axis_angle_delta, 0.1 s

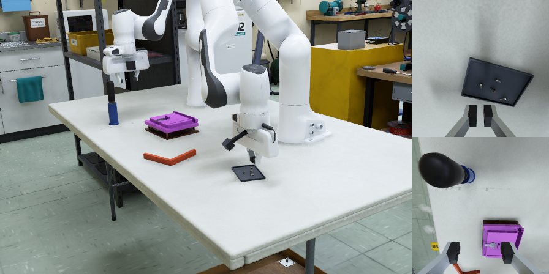R 503 -193 208, 0 1 -100, -100 -10 0, 56. L 406 577 56, 0 0 -100, -5 -100 0, 9. Camera 1185 1633 555, -48 -82 -31, -86 51 -4

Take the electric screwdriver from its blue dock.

right position: 2.2 -4.0 1.8; rotation: 0.00 0.00 -1.00 18.5
left position: 0.0 0.0 0.0; gripper: 1.0
